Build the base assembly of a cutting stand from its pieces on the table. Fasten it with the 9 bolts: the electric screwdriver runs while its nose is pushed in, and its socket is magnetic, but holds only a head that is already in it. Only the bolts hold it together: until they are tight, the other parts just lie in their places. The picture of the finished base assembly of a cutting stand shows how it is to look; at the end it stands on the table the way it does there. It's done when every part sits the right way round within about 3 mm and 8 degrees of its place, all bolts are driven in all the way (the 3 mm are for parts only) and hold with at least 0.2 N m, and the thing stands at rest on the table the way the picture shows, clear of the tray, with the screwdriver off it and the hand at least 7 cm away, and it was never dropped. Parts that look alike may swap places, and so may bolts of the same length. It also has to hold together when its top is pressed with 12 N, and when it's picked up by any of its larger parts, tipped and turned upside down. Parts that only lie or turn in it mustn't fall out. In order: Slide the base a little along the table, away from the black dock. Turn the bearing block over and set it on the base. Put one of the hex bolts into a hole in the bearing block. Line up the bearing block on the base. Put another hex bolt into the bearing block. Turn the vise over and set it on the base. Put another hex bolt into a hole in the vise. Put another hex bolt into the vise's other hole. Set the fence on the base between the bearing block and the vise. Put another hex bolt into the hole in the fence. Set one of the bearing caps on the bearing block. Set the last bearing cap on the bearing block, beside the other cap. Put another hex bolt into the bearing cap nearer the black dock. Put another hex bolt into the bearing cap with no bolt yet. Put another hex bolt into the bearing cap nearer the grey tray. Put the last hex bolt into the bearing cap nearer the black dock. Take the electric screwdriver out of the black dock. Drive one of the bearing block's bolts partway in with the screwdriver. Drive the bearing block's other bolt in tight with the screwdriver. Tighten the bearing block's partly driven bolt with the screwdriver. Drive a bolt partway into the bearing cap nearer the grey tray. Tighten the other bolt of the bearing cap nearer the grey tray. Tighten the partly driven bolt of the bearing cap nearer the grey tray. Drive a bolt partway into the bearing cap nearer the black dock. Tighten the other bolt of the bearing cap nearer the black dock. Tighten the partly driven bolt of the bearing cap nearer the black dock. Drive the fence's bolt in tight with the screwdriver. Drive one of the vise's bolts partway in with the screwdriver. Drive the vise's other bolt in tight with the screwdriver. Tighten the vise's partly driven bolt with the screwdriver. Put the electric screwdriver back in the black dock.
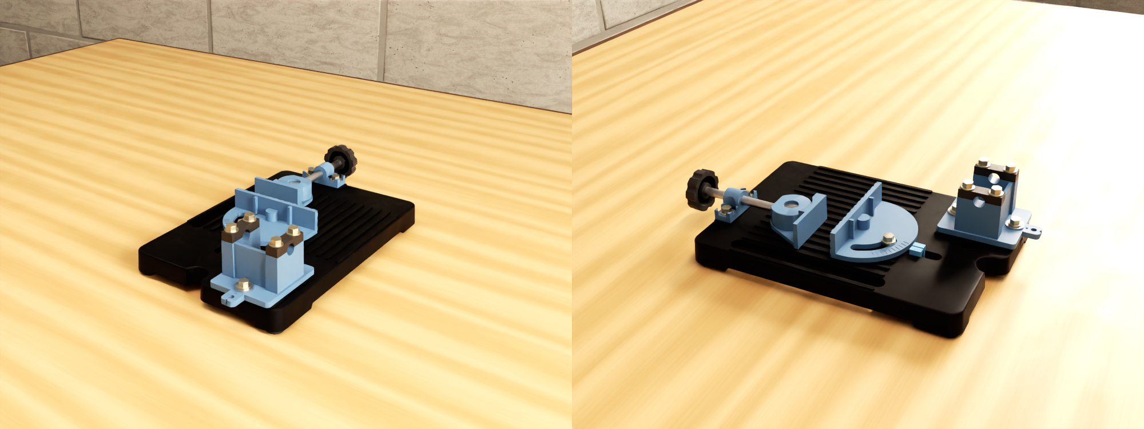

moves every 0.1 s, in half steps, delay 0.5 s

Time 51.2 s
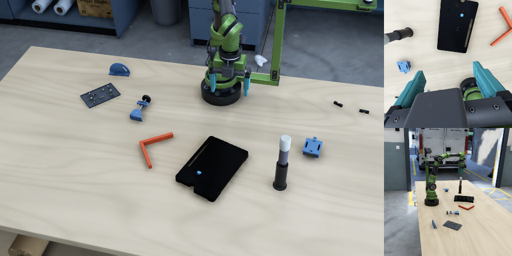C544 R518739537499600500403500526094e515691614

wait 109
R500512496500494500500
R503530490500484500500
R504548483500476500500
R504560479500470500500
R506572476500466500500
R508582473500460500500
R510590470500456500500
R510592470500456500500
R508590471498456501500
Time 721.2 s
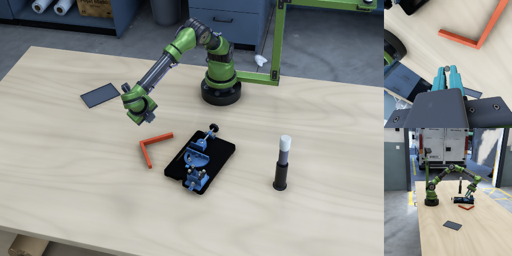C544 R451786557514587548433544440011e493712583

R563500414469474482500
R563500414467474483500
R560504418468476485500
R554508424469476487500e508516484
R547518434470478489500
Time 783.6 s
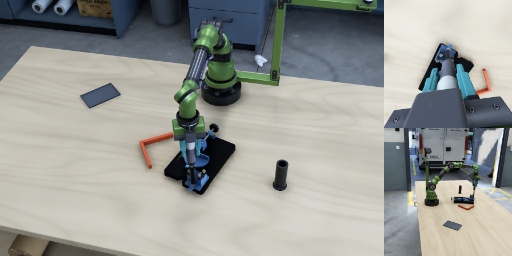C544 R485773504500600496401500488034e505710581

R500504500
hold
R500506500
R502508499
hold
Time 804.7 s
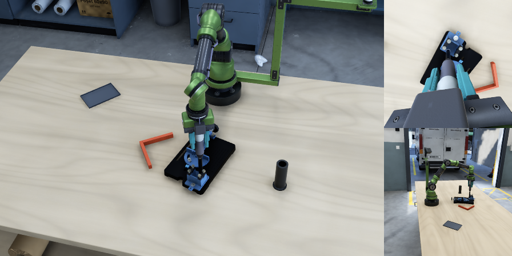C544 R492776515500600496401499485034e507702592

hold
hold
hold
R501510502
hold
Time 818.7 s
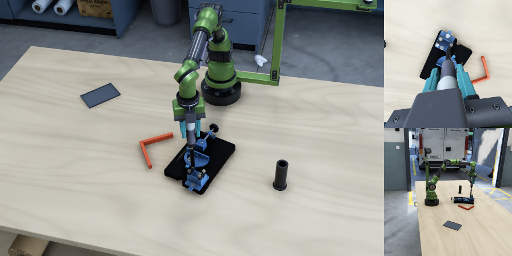C544 R486763515500600497401500489034e505702592

hold
hold
hold
R501504502
R501506502
hold
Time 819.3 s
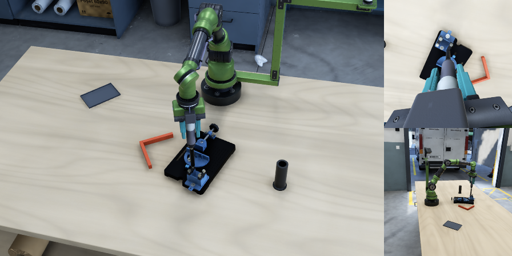C544 R485764515500600497401500489034e505702592

R500506500
hold
R502508499
hold
R503506501
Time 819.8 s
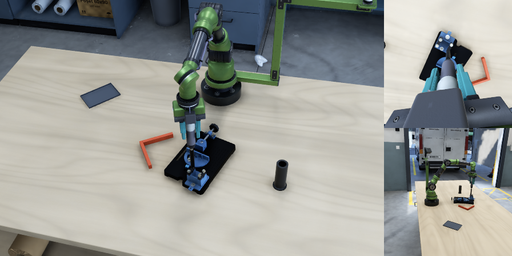C544 R486765515500600496401499489034e505701592

R501506502
R501508502
hold
hold
hold
hold
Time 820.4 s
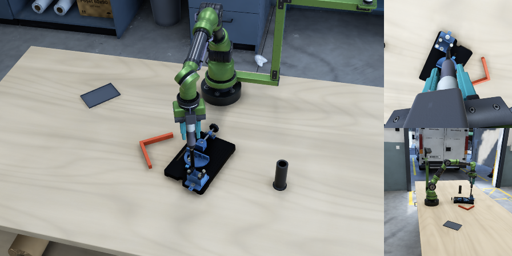C544 R486765515499600496401499489034e506701592

hold
hold
hold
hold
hold
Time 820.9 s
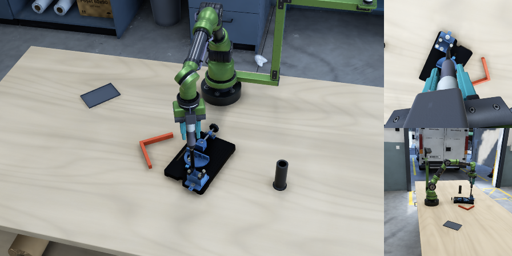C544 R486765515500600496401499489034e505701592

R500506500
hold
hold
hold
hold
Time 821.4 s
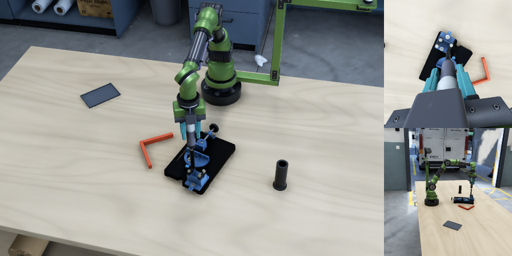C544 R486765515500600496401499489034e506701592

hold
hold
hold
hold
hold
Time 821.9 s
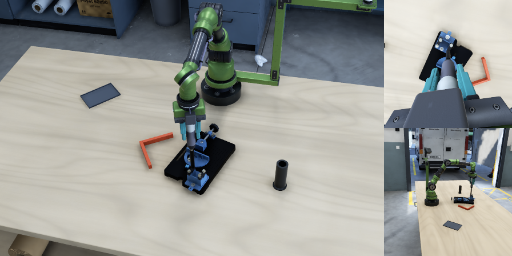C544 R486765515500600496401499489034e505702592

hold
hold
hold
hold
hold
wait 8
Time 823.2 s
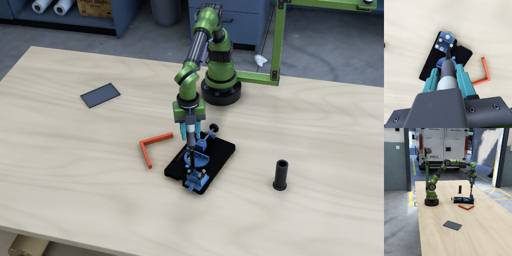C544 R486765515500600496401499489034e505702592

hold
hold
hold
hold
hold
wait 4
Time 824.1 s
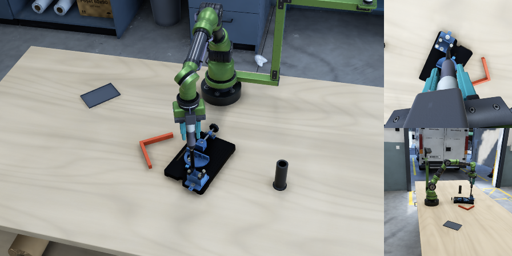C544 R486765515500600496401499489034e505702592

hold
hold
R501506502
R501508502
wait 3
R500508500
hold
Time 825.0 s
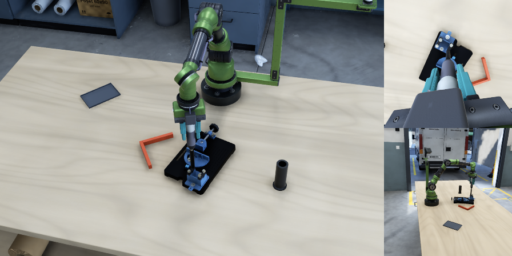C544 R486765515500600496401499489034e505701592

hold
hold
hold
hold
hold
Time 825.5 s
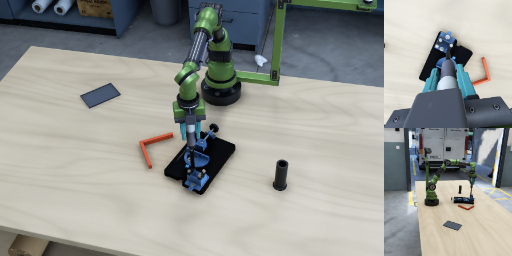C544 R486766515500600496401499489034e505702592

hold
hold
hold
hold
hold
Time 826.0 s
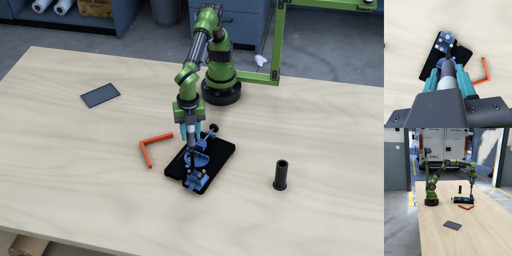C544 R486766515500600496401499489034e505702592

hold
hold
hold
hold
hold
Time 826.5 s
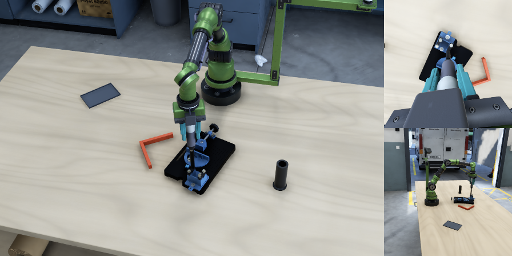C544 R486766515500600496401499489034e505702592

hold
hold
hold
hold
hold
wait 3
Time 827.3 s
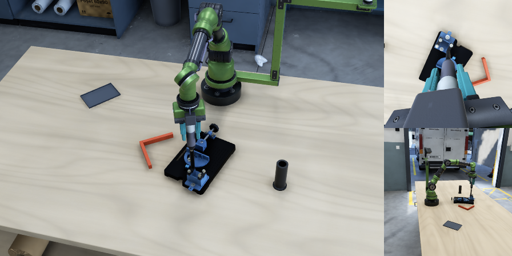C544 R486766515500600496401499489034e505702592

hold
hold
hold
hold
hold
hold
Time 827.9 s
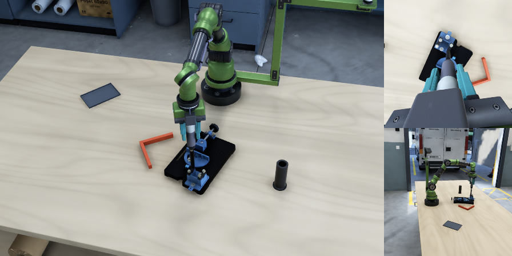C544 R486766515500600496401499489034e505702592

hold
hold
hold
hold
hold
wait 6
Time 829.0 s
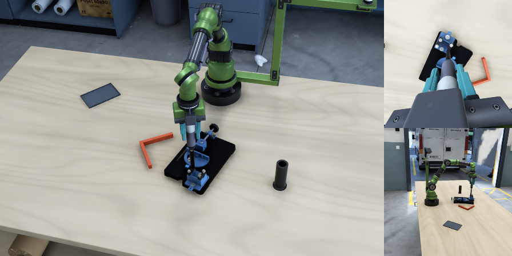C544 R486766515500600496401499489034e505702592

hold
hold
hold
hold
hold
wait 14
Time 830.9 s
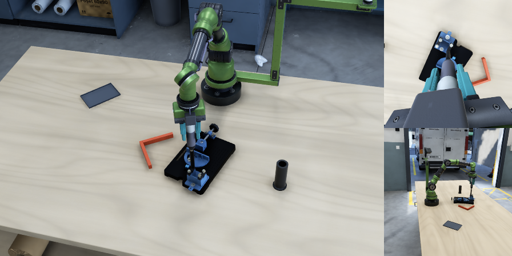C544 R486766515500600496401499489034e505702592

hold
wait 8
R501500502
R503488501
R502476499
R499462498
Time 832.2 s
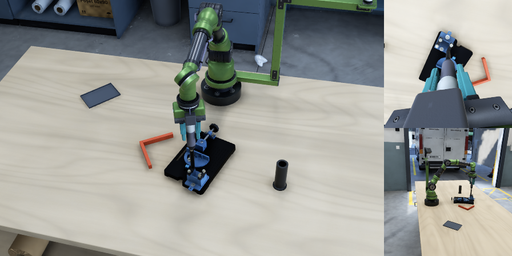C544 R486766515500600496401499489034e505702592

R494464491
R488470477500502500500
R487476467
R487482468499502498500
R491488478
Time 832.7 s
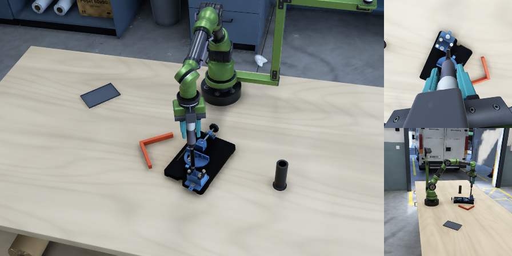C544 R486762515500600496401499489034e506701592

R496494489
hold
hold
hold
hold
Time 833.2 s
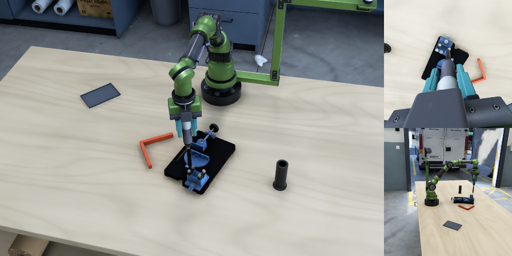C544 R483756508501600496400501491034e503708584

R500498500
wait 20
R499502503
R499508509
R498516512501502502500
R499520509
R500520504
R501516502
